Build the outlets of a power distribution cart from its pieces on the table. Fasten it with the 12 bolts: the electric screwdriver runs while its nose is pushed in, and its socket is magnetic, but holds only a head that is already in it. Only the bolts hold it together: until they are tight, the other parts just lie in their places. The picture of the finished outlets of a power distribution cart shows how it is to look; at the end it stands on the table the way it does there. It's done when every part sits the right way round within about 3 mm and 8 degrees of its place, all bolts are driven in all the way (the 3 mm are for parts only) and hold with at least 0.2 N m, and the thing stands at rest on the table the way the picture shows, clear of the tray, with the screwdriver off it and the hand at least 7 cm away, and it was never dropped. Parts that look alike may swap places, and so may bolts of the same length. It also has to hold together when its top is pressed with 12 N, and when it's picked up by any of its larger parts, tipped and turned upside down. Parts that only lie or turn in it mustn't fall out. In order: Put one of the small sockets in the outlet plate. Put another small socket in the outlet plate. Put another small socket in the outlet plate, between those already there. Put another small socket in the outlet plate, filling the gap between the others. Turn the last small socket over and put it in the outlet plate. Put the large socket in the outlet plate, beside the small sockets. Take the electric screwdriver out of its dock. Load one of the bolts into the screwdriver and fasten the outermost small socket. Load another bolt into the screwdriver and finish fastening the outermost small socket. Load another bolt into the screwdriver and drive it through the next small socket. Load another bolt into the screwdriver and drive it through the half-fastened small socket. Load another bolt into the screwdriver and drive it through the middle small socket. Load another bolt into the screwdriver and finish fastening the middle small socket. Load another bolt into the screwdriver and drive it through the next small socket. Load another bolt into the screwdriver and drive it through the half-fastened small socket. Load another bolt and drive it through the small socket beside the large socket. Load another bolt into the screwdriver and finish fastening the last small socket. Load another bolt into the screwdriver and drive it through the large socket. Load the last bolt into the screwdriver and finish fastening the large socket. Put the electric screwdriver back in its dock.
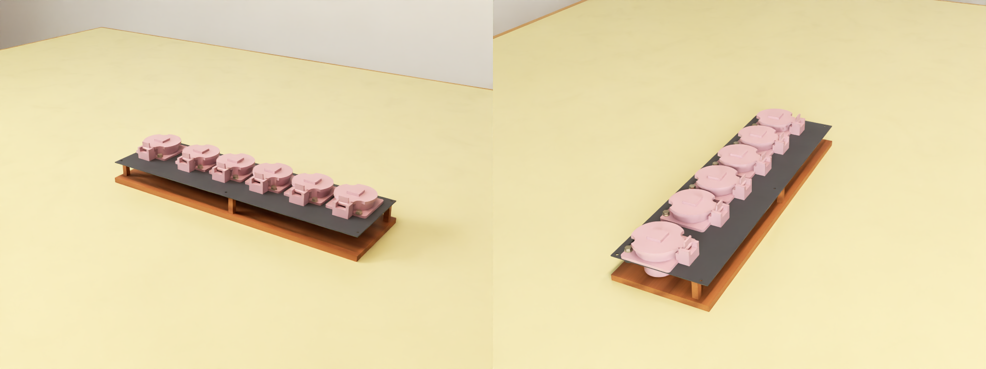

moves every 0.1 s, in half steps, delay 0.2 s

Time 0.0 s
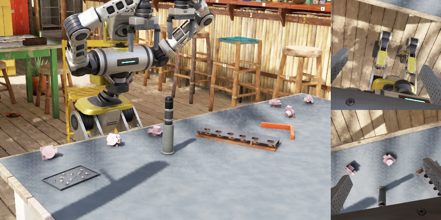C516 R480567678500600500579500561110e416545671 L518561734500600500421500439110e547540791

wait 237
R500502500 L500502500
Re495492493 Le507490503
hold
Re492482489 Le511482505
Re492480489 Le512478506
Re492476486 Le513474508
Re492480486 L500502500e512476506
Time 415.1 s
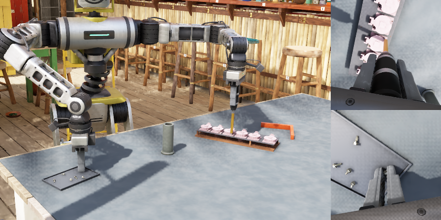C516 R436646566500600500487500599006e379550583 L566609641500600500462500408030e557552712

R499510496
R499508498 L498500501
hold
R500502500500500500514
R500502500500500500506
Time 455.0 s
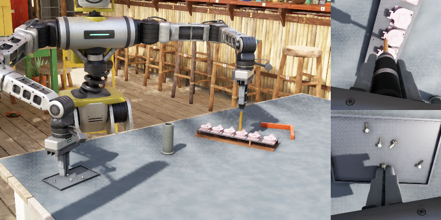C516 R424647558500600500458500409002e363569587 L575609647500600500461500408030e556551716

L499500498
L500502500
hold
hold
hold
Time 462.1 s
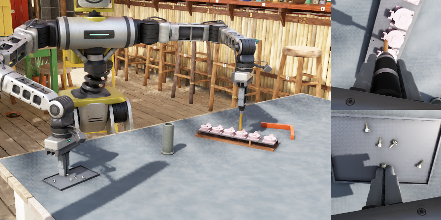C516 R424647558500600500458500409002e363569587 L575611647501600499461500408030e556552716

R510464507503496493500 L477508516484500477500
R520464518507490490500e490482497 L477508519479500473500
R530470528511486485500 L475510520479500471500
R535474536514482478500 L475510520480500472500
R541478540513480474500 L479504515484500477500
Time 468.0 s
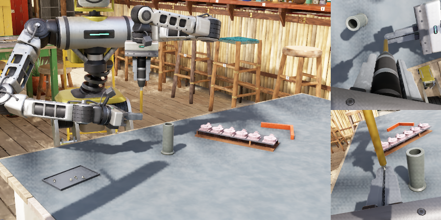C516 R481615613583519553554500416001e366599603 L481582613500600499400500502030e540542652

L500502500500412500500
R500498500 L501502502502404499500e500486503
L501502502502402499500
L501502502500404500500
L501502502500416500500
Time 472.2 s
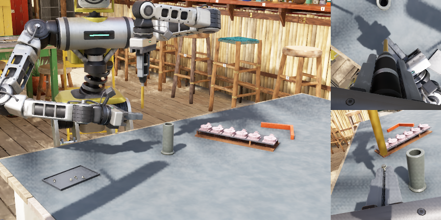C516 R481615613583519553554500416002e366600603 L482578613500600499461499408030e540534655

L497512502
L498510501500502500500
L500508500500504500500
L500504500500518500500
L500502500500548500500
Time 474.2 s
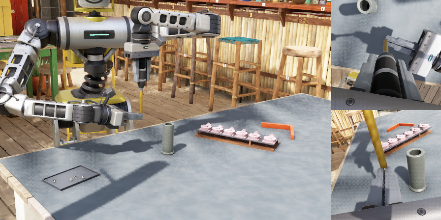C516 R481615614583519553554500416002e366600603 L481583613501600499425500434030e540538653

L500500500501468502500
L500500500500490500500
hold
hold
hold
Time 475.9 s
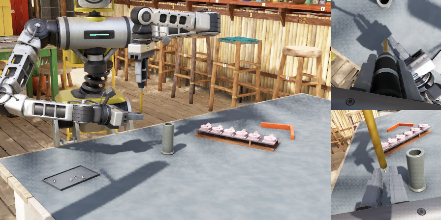C516 R481615613583519553554500416012e366600603 L481583613501600500461500408030e540537653

L500496500
L500494500
R498500501 L500488500e501488504
R496498498 L506482501
R489498491498500501500 L521482505
R481498484494500502503 L540488511
R469504470485498503500 L563500516
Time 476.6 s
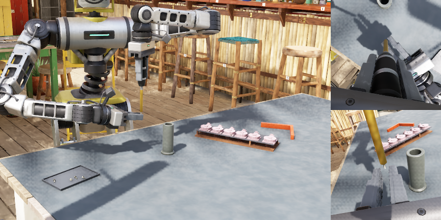C516 R481615613583519553554500416012e366600603 L481581613501600500461500408030e540535654

R457510457475494506495 L581510521
R449516443463492509500 L592516523
R448522437453488514500 L597516522
R445528433449484514500 L598516524
R444530432447480515500 L598518524e526514577
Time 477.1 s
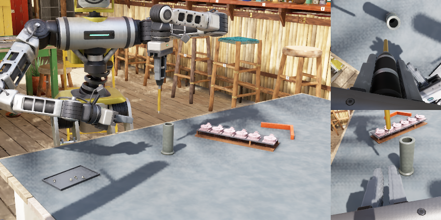C516 R471617604580533551557487419010e359594600 L499582618500600499461500408030e550539668

R443528433448478517500e491454477 L598518524
R441526431451476518500 L597516522
R442524428452474519500 L596518520
R442526428455472522500 L594522519
R443522430457468523500 L596520520
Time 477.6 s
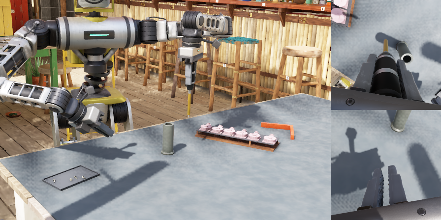C516 R456624586564566540574463444010e356582595 L526587624500600500461500408030e557543688

R444520432459466522500 L599518523
R444522432460466523500 L599518523
R443522430462464527500 L599518523
R442520426466462529500 L594518522
R441518424466462529500 L587520522
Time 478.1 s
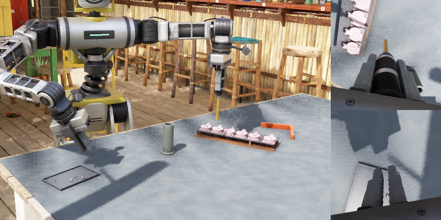C516 R440630567537590524593466484010e357575591 L553593629500600500461500408030e558547700

R443520430471464528500 L573524517
R449522438477468526500 L558530513
R463524455483476522500 L536534509
R476526470489484515500 L515534504
R487520485493492507500 L506524501
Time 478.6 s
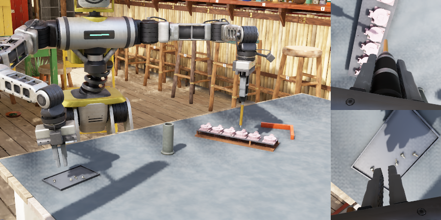C516 R424636548507600505597492523010e363570588 L575600634500600500461500408030e558550704

R495514496 L500512500
hold
hold
L500498500
hold
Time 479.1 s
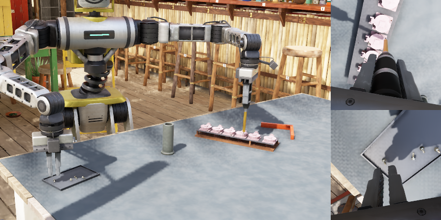C516 R421640544500600500595500531010e365571587 L577605635501600500461500408030e558551704

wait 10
R500502500 L500500500
R500504503 L500502500
R496508508500498500500 L501506502
R493512515 L501510502
R493518517500498500500 L501510502
R493520515500498500500 L500506500
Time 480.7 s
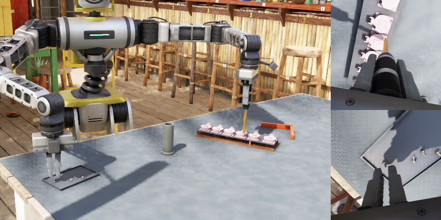C516 R420641545500600500595500532010e364571588 L577607635501600500461500408030e558551704

R494520512500498500500 L500504500
R497516507 L497504500
R498510501
R500506500 L500500500
R500504500 L501500502
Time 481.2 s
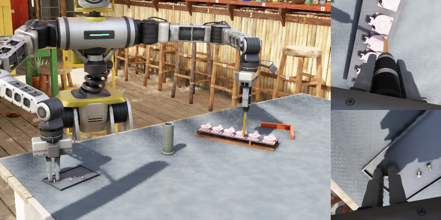C516 R419646548500600500594500533010e362573589 L577609635501600500461500408030e558551704

L503500500
R500502500500500500490
L498498501
hold
L497500500
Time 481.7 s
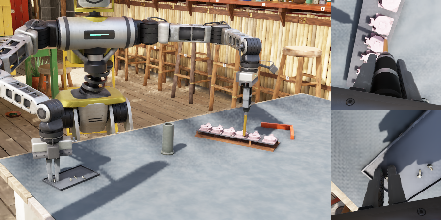C516 R419647548500600500594500533006e362574589 L577609635501600500461500408030e558552704

hold
L498498497
R500500500 L500500497
R501496502
R501492504 L502500499
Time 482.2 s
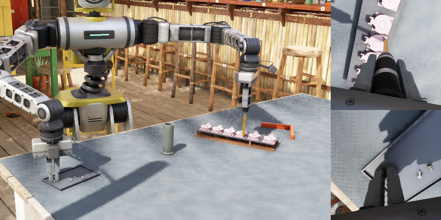C516 R419647548500600500594500533006e362574589 L577609635501600500461500408030e558552704

R503488508 L500502500
R503492510 L500504503
R503502510
R502510506
R502510503 L500504500
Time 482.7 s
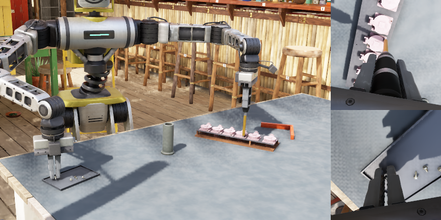C516 R420645550500600500594500533006e361573589 L577609635501600499461500408030e558552704

R500506500
R500502500
R500500500500500500515
R500500500500500500506
hold
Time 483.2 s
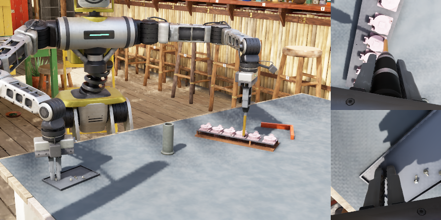C516 R420647551500600500594500533006e361574589 L577609634501600500461500408030e558552704

hold
hold
hold
hold
hold
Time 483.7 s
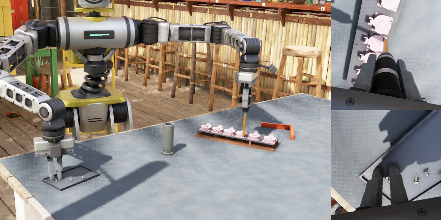C516 R420647551500600500594500533012e361574589 L577609635501600500461500408030e558552704

hold
R502496499
R503490498500500500503
R505482494
R506478488500500500494
R506478481
R506482481
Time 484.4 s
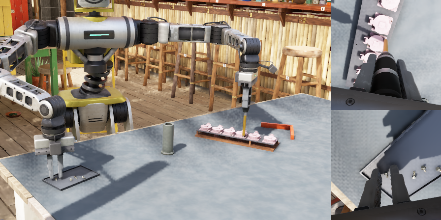C516 R420644550500600500594500533014e362573589 L577609635501600500461500408030e558552704

R505488487
R504494492
R502498496
hold
hold
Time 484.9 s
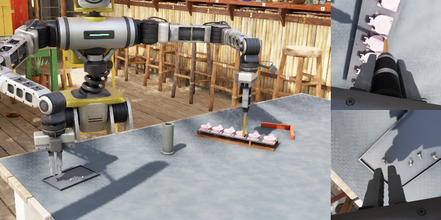C516 R422640546500600500594500533008e364571588 L577609635501600500461500408030e558552704

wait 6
R500504500 L500502500
R500508500 L500498500
R500516500500498500500 L500496500
R498522501 L500494500
R498522501 L500494500
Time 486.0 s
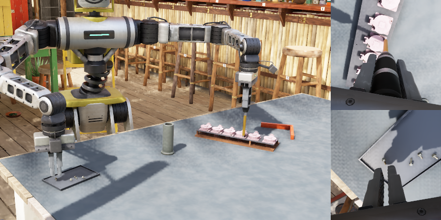C516 R421641546500600500594500533008e364572588 L577609635501600500461500408030e558552704

R500518500
R500512500 L501500502
R500508500 L501502502
L500502500
hold
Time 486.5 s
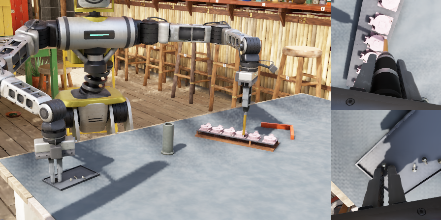C516 R421646546500600500594500534008e365574588 L577609635501600500461500408030e558552704

hold
R500500500500498500492 L500500500
hold
hold
hold
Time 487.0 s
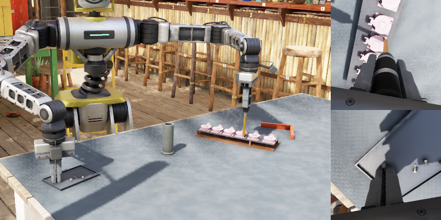C516 R421647546500600500594500535001e365574588 L577609635501600500461500408030e558552704

hold
hold
L500498503
L498498501
L497498500
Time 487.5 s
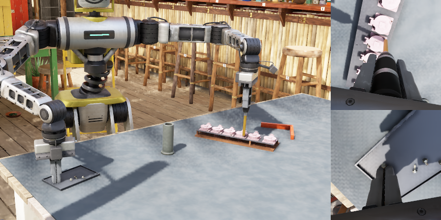C516 R421647546500600500594500535002e365574588 L577609635501600500461500408030e558552704

L499500498
L500500500
L500500503
hold
L497498500
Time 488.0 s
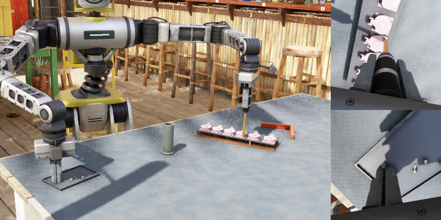C516 R421647546500600500594500535002e365574588 L577609635501600500461500408030e558552704

L499498498
L500498500501500502500
L501498502
hold
L498498501
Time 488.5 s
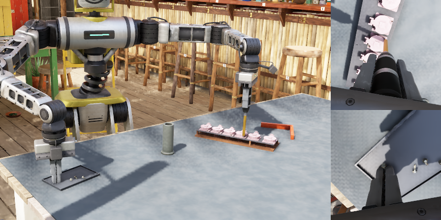C516 R421647546500600500594500535002e365574588 L577609635501600500461500408030e558552704

L498500501
L500502500
L500502500
hold
hold
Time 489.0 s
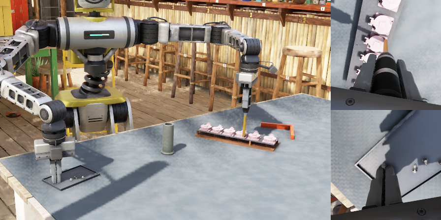C516 R421647546500600500594500535002e365574588 L577610635500600500461500408030e558552705

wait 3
L500498500
hold
L500500500
L498500501
L497500500
hold
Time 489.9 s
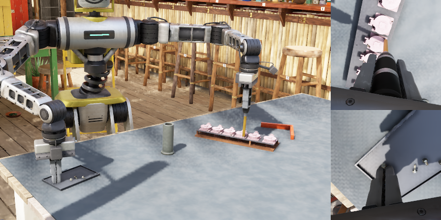C516 R421647546500600500594500535002e365574588 L577610635500600500461500408030e558552704

L499500498
hold
L500502500
L498504501
L498508501
L498510501
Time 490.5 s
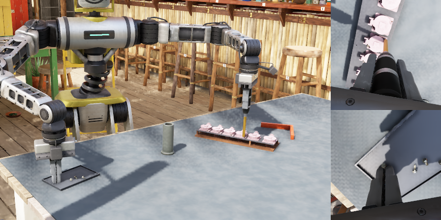C516 R421647546500600500594500535002e365574588 L577610635501600500461500408030e558552704

L498512501
L498512501
hold
hold
hold
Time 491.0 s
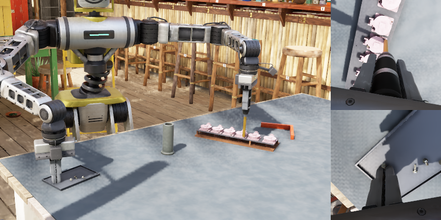C516 R421647546500600500594500535002e365574588 L577611635501600500461500408030e558552704

L500510500
hold
hold
hold
hold
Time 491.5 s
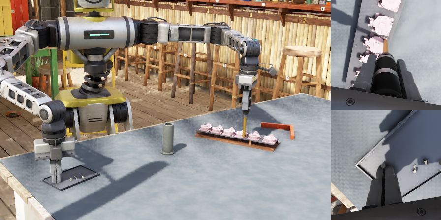C516 R421647546500600500594500535002e365574588 L577611635501600500461500408030e558552704

hold
L498510501
hold
hold
hold
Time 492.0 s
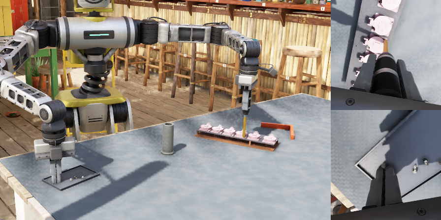C516 R421647546500600500594500535002e365574588 L577612635501600500461500408030e558552704

hold
hold
hold
hold
hold
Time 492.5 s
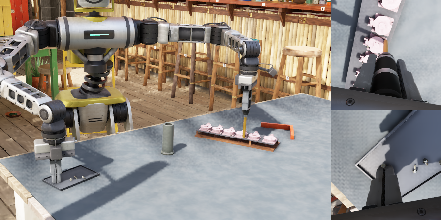C516 R421647546500600500594500535002e365574588 L577612635501600500461500408030e558552704

hold
hold
hold
hold
L498508501
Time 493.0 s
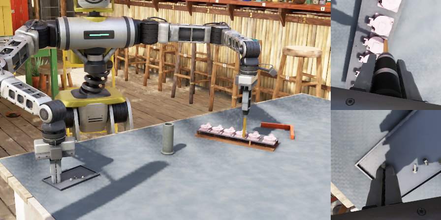C516 R421647546500600500594500535002e365574588 L577612635501600500461500408030e558552704

hold
L500508503
hold
L498510501
hold
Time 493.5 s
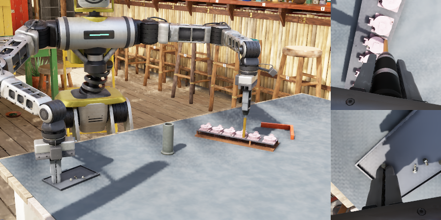C516 R421647546500600500594500535002e365574588 L577612635501600500461500408030e558552704

hold
hold
hold
L500508500
L500504500
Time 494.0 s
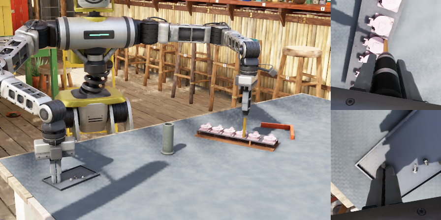C516 R421647546500600500594500535002e365574588 L577612635501600500461500408030e558552704

L498502501
L498502501
L500502500
hold
hold
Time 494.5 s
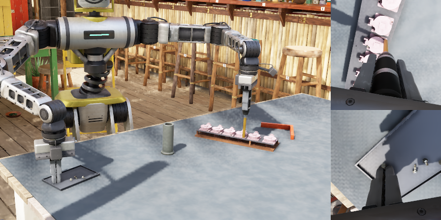C516 R421647546500600500594500535002e365574588 L577612635501600500461500408030e558552704

hold
hold
hold
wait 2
R500498500 L497504500502500499500
R500492500 L496504498503500498500e501494492
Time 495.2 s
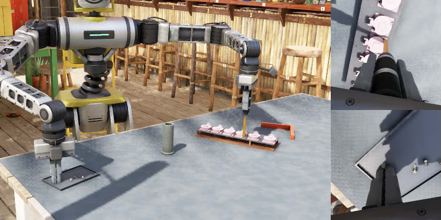C516 R421647546500600500594500535002e365574588 L577611635501600500461500408030e558552704

R501482502502502499500 L493506490511500495500
R505470507503504498500 L488506484519500489500
R513468515508506497500 L484508477524500483500
R525466524513510494500 L481510474528500480500
R535472539519516489500 L481510474528500480500
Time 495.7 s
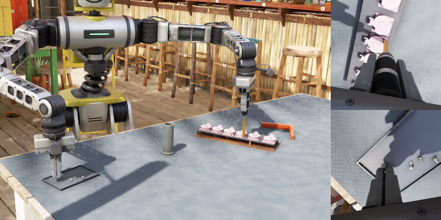C516 R422642547501600501595498533002e364572588 L575612632508599510462512408030e558551699

R541478547524520485500 L480510475527500479500
R543484550526520484500 L483506480520500483500
R544484552528522485500 L488498486515500490500
R544484552530522486500 L494480495503500498500
R541482551530520486500 L494460502493500505500
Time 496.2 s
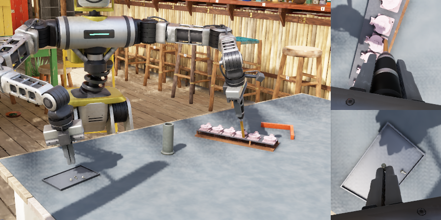C516 R432635558515597519597482515002e365572588 L570613626525592532466539414030e555552680

R543482550531520488500 L484450502487500509500
R546482551530520491500 L466450500488500511500e506476525
R546482551530520491500e508516501 L441454493487500509500
R543480553532518490500 L419460489489500508500e501486504
R543480553533518491500e508524504 L405466487493500507500
